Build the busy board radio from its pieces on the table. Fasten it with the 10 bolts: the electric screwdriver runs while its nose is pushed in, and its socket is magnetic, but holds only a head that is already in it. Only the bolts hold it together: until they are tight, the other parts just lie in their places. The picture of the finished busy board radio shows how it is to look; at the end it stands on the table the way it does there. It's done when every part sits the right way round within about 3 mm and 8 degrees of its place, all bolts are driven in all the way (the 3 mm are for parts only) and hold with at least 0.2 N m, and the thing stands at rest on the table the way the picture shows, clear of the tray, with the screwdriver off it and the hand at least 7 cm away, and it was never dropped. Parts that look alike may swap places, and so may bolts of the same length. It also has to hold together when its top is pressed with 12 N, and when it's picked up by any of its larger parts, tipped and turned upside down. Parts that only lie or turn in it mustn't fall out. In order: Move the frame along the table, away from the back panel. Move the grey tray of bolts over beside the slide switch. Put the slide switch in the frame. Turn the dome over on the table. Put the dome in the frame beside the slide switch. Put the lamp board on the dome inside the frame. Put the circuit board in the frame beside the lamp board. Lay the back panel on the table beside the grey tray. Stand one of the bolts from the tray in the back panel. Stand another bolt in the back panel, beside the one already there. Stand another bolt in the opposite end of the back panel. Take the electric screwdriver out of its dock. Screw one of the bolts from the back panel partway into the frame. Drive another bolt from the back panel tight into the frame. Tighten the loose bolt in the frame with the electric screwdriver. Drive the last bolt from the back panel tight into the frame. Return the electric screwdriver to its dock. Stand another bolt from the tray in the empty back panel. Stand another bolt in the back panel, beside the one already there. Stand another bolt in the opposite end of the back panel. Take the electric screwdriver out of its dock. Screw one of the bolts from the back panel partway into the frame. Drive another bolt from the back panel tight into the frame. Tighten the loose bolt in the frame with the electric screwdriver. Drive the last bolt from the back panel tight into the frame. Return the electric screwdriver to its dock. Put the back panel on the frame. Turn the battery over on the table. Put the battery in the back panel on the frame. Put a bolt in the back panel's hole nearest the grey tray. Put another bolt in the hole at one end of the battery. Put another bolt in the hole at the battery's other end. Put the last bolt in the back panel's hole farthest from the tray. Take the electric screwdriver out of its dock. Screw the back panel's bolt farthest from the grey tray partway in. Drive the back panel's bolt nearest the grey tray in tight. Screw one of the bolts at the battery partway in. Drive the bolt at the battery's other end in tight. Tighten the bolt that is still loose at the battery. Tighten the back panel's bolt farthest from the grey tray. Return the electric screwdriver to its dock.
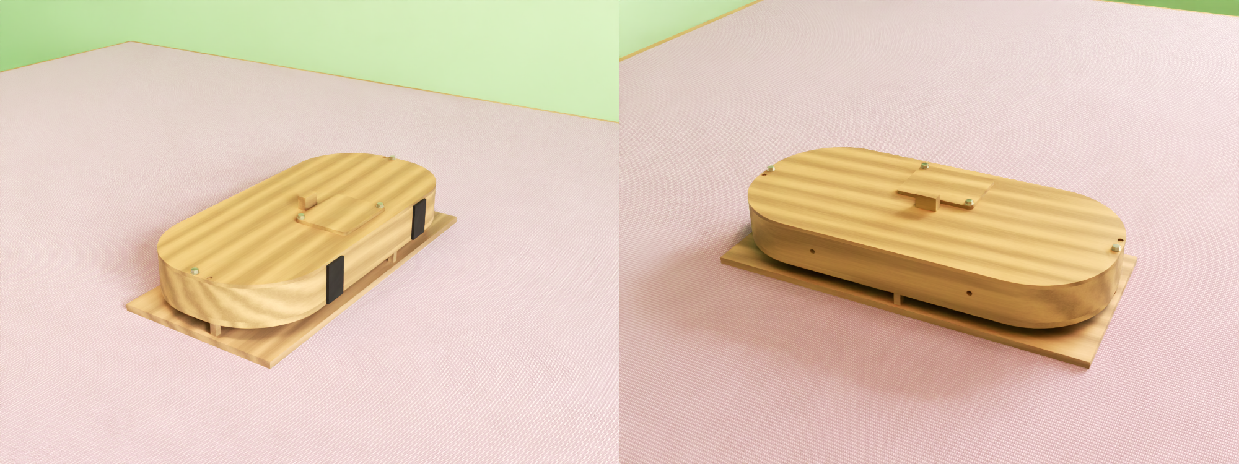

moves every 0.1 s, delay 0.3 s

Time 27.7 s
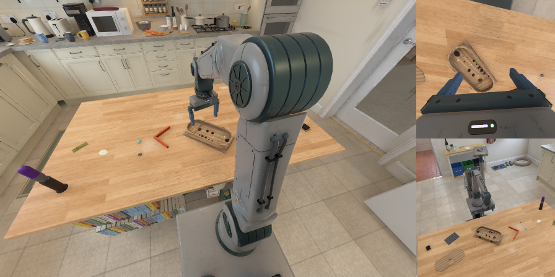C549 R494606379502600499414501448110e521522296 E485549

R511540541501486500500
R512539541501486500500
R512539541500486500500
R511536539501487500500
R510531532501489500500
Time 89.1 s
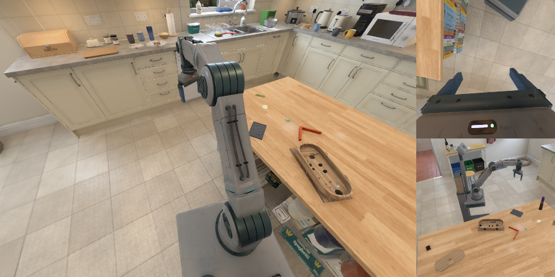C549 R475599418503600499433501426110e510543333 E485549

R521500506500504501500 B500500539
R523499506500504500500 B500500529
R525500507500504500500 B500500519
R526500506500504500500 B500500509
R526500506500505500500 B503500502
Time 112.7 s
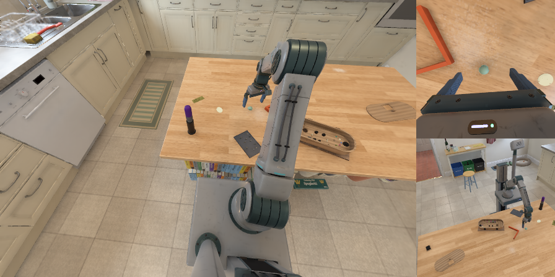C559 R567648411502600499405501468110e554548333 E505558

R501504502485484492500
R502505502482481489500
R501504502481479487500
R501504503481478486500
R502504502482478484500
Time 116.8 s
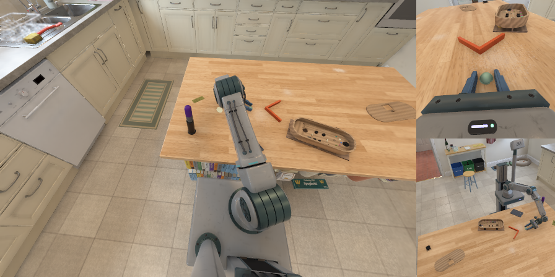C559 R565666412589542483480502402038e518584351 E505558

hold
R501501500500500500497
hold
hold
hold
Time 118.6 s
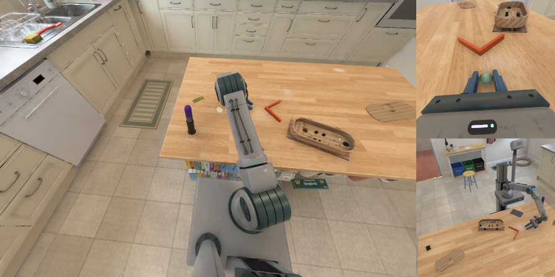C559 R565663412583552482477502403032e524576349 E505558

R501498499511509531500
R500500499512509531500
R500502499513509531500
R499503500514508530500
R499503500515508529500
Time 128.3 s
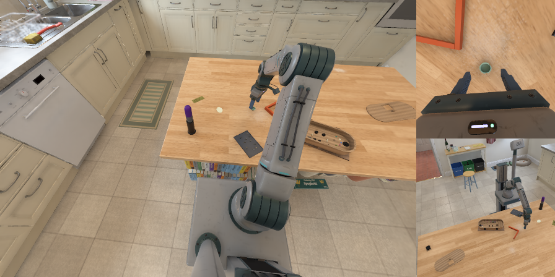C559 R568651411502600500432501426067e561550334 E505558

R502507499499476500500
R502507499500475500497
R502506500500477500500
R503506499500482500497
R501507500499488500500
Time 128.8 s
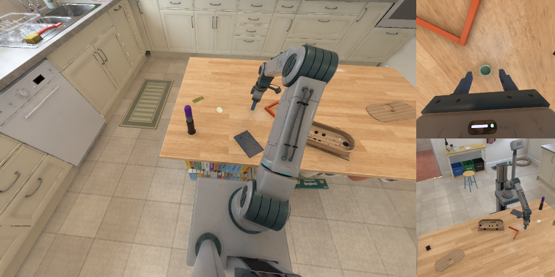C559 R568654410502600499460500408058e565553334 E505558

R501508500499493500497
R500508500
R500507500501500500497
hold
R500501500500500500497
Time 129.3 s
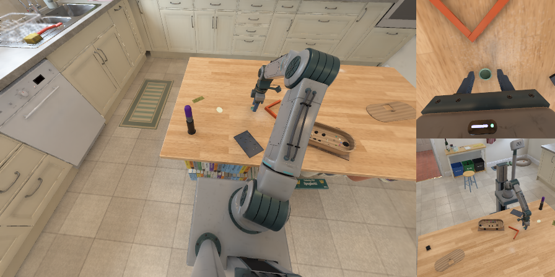C559 R569658408502600499484499401052e568555335 E505558

hold
R500500500500500500497
hold
R500500500500500500497
hold
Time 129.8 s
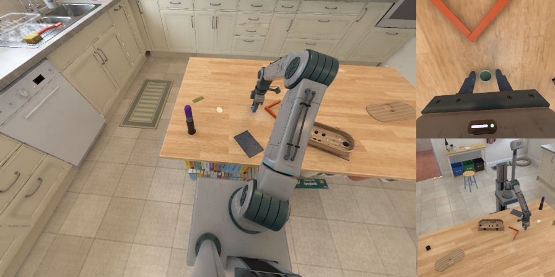C559 R569659409502600499484500401043e568555335 E505558

R500500500500500500497
hold
R500500500500500500497
hold
R500500500500500500497
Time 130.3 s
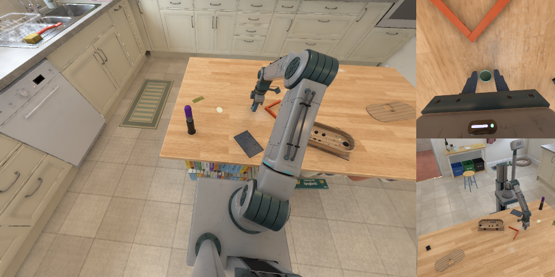C559 R569659409502600499484500401037e568555335 E505558

hold
R500500500500500500497
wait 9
R500499500
R500494500
R500488500
R506477495500501500500
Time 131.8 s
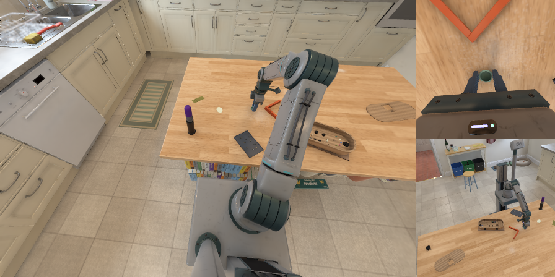C559 R569659409502600499484500401032e568555335 E505558

R514467490500502500500
R524463483500504500500
R531466478500506500500
R539471474500507500500
R543476471500508500500
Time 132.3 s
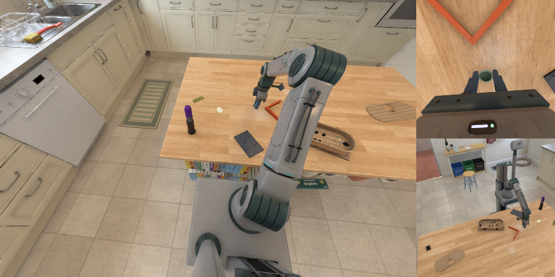C559 R571651407502600500482500402032e568551331 E505558

R545484469500508500500
R547492467500508500500
R548498468500508500500
R549502469500509500500
R549504470500509500500
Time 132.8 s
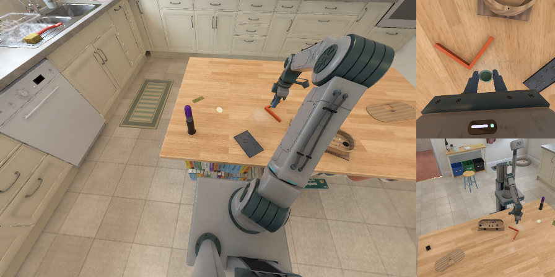C559 R591637394502600500470500405032e574541318 E505558

R548506469500508500500
R547509469500508500500
R545513471500508499500
R538514475500507499500
R530514479500505500500
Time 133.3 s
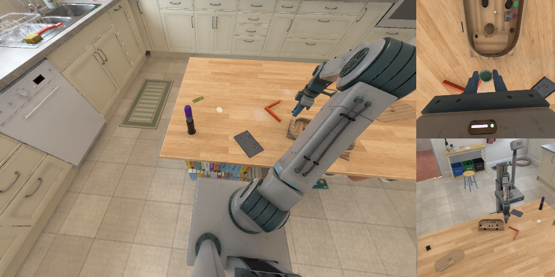C559 R616638379502600500456501410032e583539310 E505558

R521510485500504500500
R514507490500503500500
R506503496
hold
hold
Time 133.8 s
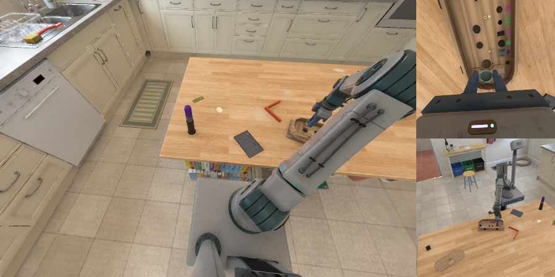C559 R635644367502600500447501416032e591543306 E505558

R500500500
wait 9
R499505499
R498512499
R498518499
R498520499500501500500
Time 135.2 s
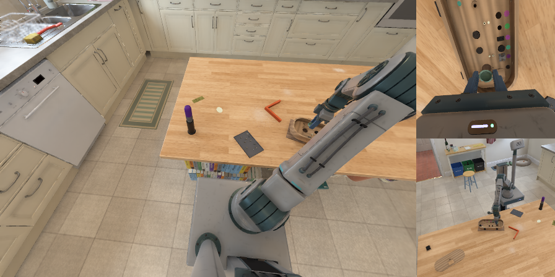C559 R636645366502600500446501416032e592543306 E505558

R499518499
R500513500
R500509500
R500508500
hold
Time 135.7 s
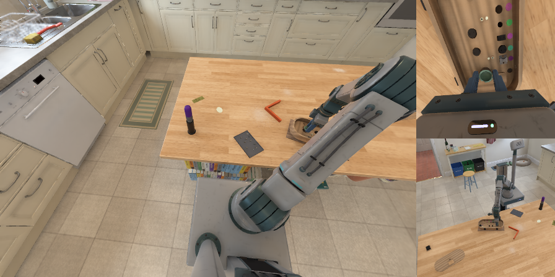C559 R635653366502600500445501417032e594546308 E505558

R500503501500500500509
hold
hold
hold
hold
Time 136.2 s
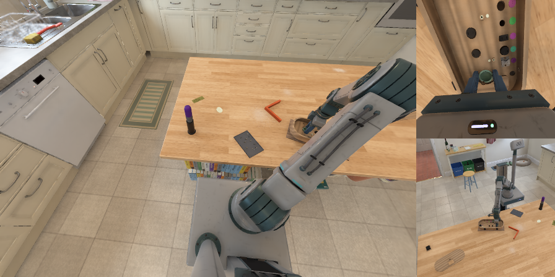C559 R636656366502600500445501417041e595548309 E505558

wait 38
R500500500
hold
hold
hold
hold
hold
hold
hold
hold
hold
hold
hold
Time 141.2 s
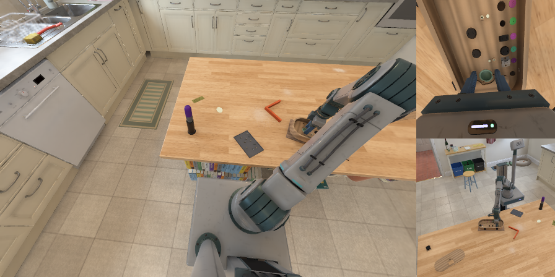C559 R636656366502600500445501417041e595548309 E505558

hold
hold
hold
hold
hold
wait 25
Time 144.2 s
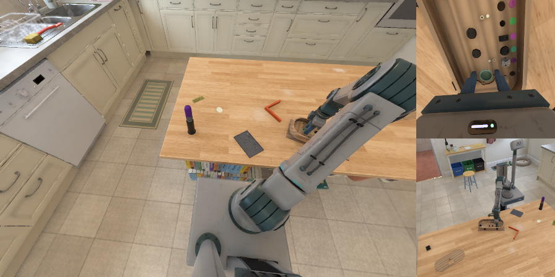C559 R636656366502600500445501417041e595548309 E505558

hold
hold
hold
hold
hold
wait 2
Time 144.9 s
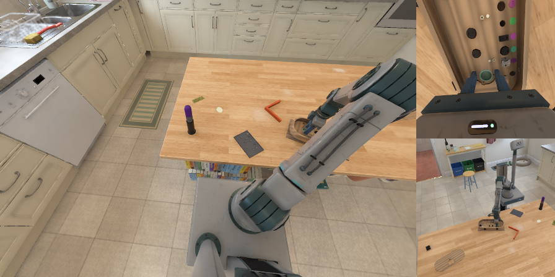C559 R636656366502600500445501417041e595548309 E505558

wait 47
R500498500
R499493500
R498484501
R495471502
R486466506500503500500
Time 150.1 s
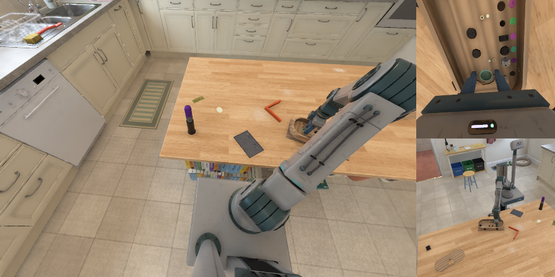C559 R636656366502600500445501417041e595548309 E505558

R471469512500506499500
R457478516500508500500
R450486518500509500500
R449490519500510500540
R449493521500510500540
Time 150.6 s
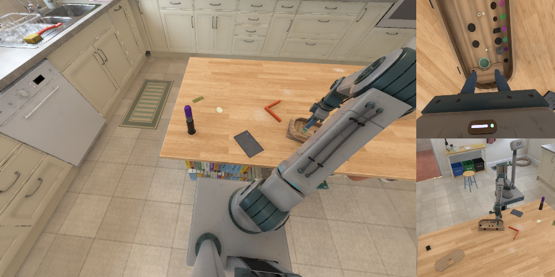C559 R630643368502600500442501419041e588541307 E505558

R450495520500511500540
R450497519500511501529
R448498519500510501500
R447499518500510500500
R447500518500510500500
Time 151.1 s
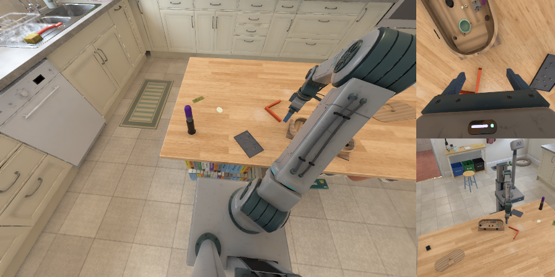C559 R604638379503600500428502431102e574534309 E505558

R447499519500510500500
R448499519500510500500
R448498518500510500500
R448499517500510501500
R448501517500510501500
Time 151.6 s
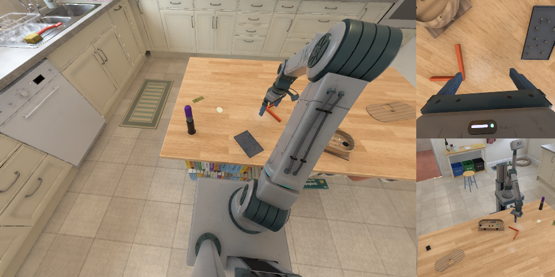C559 R578638389502600499417502445110e561533314 E505558

R447503518500510500500
R446503519500510500500
R447503520500510500500
R448505519501510500500
R448507519501510500500
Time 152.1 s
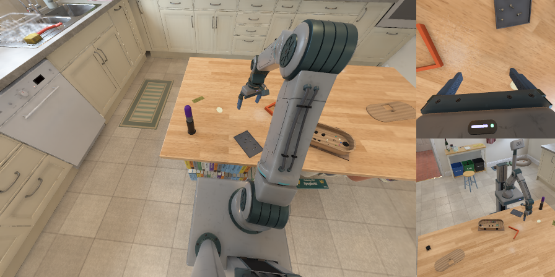C559 R549638399502600499407501463110e547536321 E505558

R450508519500510500500
R456510517500508500500
R468515512500506500500
R481518507501504501500
R492516504
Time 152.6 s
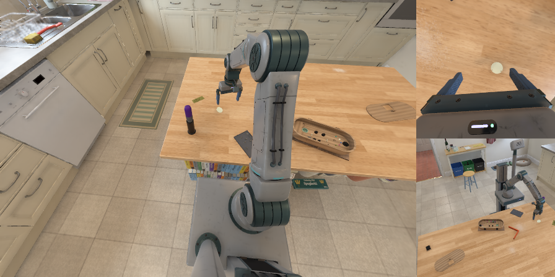C559 R526640408502600499402502479110e536541328 E505558

R498511501
R500505500500500500500
hold
hold
hold
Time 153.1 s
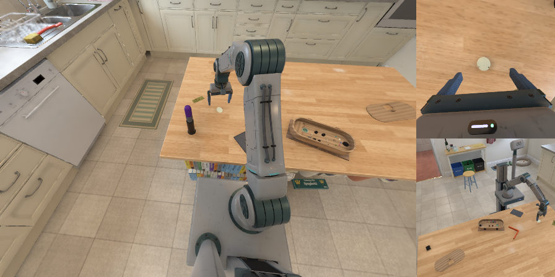C559 R516648412501600499401501485110e531547333 E505558

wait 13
R500500499500499500497
R500501499501497500500
R501502499503493500497
R502504499504487501500
R502506499506481502497
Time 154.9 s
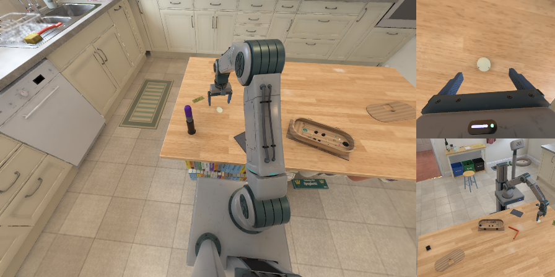C559 R516648411501600499401501483107e531547333 E505558

R502509499507476503500
R501509498508472504497
R502509498508471505500
R502509498508471506497
R503510499507471507500
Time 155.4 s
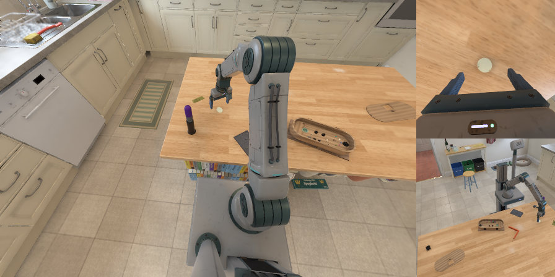C559 R516651410496599510413501450098e537545331 E505558

R503510499506473507497
R503508499505476507500
R501507499503480506497
R500506500502486505500
R499507501501491503497
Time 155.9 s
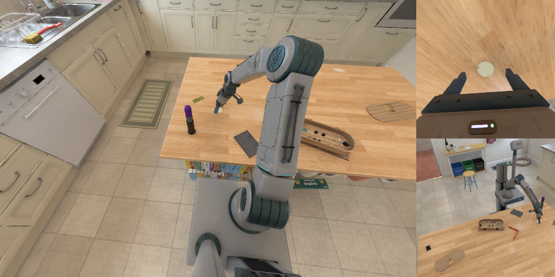C559 R516655408478596515447501415092e554548333 E505558

R498507501501495502500
R498507501500498501497
R499504500500500500500
R500502500500500500497
R500500500
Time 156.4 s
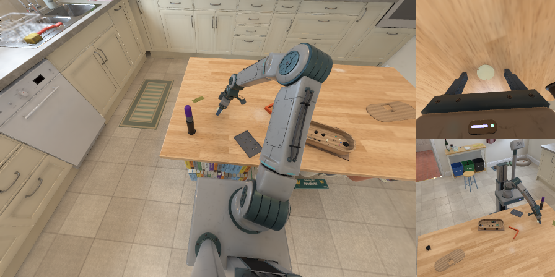C559 R515658407471595513461501408083e561552335 E505558

R500500500500500500497
hold
R500500500500500500497
hold
R500500500500500500497
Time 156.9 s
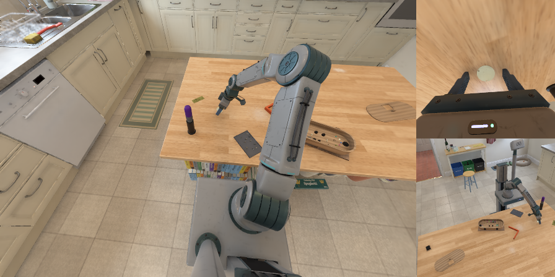C559 R515659407471595513461501408077e561553335 E505558

hold
R500500500500500500497
hold
R501500500500500500497
hold
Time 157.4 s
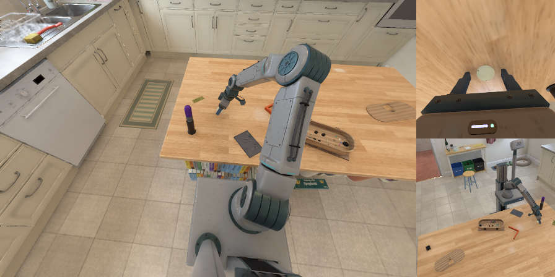C559 R515659407471595513461501408068e561553335 E505558

R500500499500500500497
hold
R500500500500500500497
hold
R500500500500500500497
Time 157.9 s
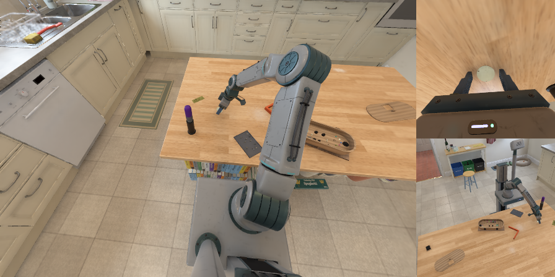C559 R515659407471595513461501408062e561553335 E505558

hold
R500500500500500500497
hold
R500500500500500500497
hold
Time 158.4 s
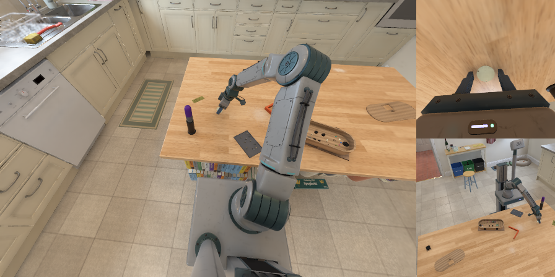C559 R515659407471595513461501408053e561553335 E505558

R500499500500500500497
hold
R500500500500500500497
hold
R500500500500500500497
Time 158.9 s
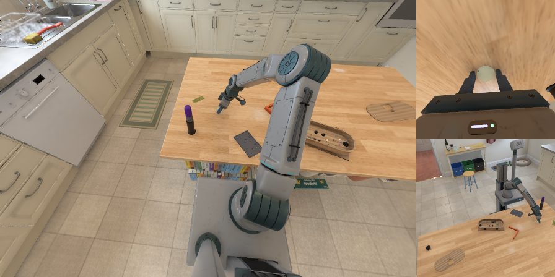C559 R515659407471595513461501408047e561553335 E505558

hold
R500500500500500500497
hold
hold
hold
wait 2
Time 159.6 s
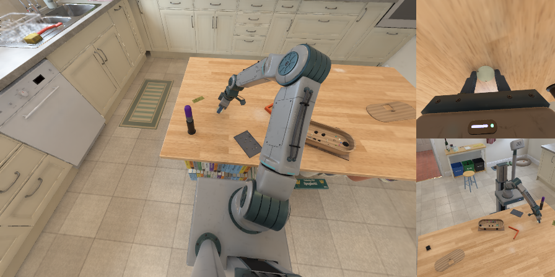C559 R515659407471595513461501408041e561553335 E505558

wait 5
R500496500
R500489500
R504481498500505500500
R510474495500512499500
R517473492499520499500
R523478490499527498500
R527483490498532498500
R528483490498533498500
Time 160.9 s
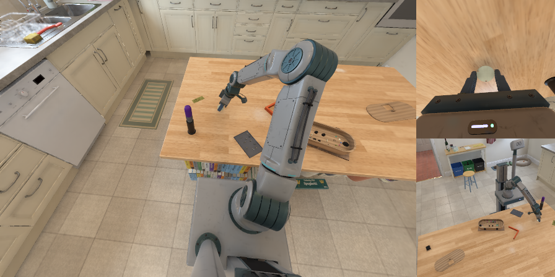C559 R517652407473595515454501411041e560548331 E505558

R529484490498533499500
R529485490498533499500
R529486490498533499500
R529487490498533499500
R530489489498532499500
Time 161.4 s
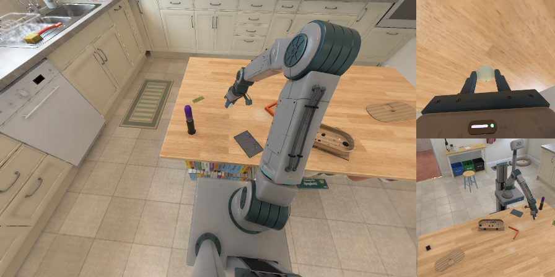C559 R533642403487596524412501453041e551533317 E505558

R529491489498532499500
R528493489498533500500
R528495489498533500500
R528496490497533501500
R528497490497533501500
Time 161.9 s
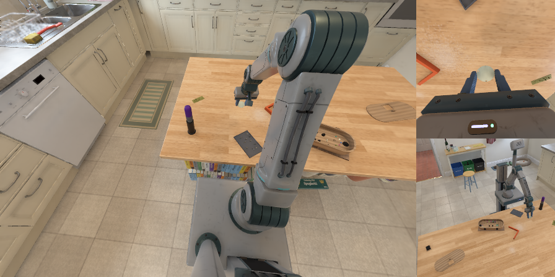C559 R549637398502597524400501503041e545529312 E505558

R529499490498533501500
R530499489498533501500
R529499490498533501500
R529499490498533501500
R528500490499532501500
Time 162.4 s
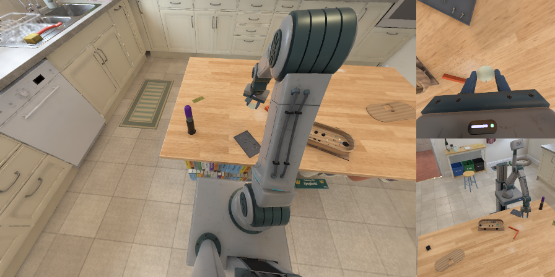C559 R567635391513598515422500563041e540529311 E505558

R528500490499532501500
R528500490499533502500
R527500490500533502500
R528500490500533502500
R528500490500532502500
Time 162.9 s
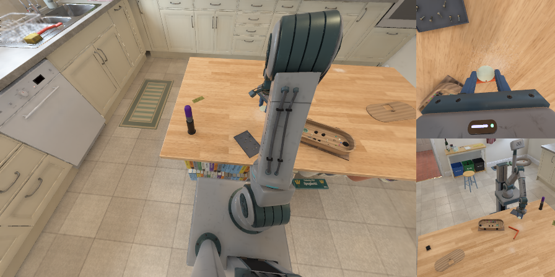C559 R583635385516599504470501596041e540531315 E505558

R529501490500532502500
R529501490500532501500
R529502490501533501500
R528502491501533502500
R528503491501533502500
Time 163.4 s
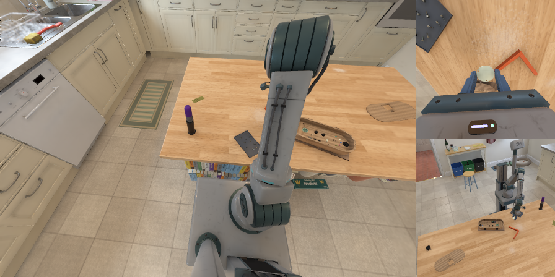C559 R598635377512599496529501596041e543535321 E505558

R528505490501532501500
R528506489502532501500
R529506488502533501500
R529506489502533501500
R529508489502532501500
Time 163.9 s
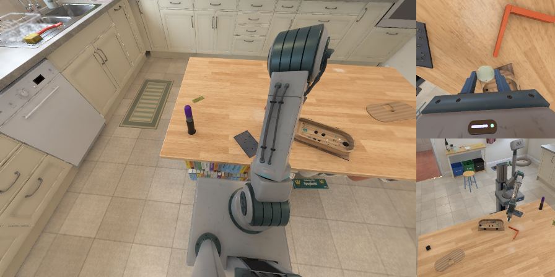C559 R609637371506600492573501568041e547539325 E505558

R529509489502532500500
R530509489502533500500
R528510490502532500500
R528509490503531500500
R525508491502528499500
